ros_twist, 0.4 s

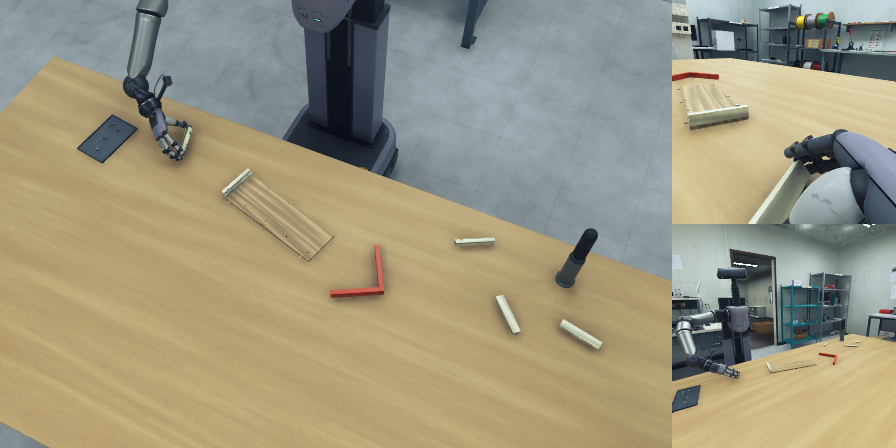R 540 -197 24, -20 73 -66, 93 36 12, 81, tips 13 -16 100, 18 90 104, 3 94 104, -10 93 100. Base. Camera 1472 723 1552, -48 -23 -85, -43 91 -1

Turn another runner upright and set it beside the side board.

twist: {linear: {x: 0.003, y: -0.010, z: 0.000}, angular: {x: 0.42, y: 0.10, z: -0.10}}
gripper: {position: 0.081}
thumb: {thumb_x: -0.003, thumb_y: -0.002, thumb_z: -0.001}
index: {index_x: 0.000, index_y: 0.000, index_z: 0.000}
middle: {middle_x: 0.000, middle_y: 0.003, middle_z: -0.002}
ring: {ring_x: 0.000, ring_y: 0.000, ring_z: 0.000}
cmd_vel: {linear: {x: 0.000, y: 0.000}, angular: {z: 0.000}}
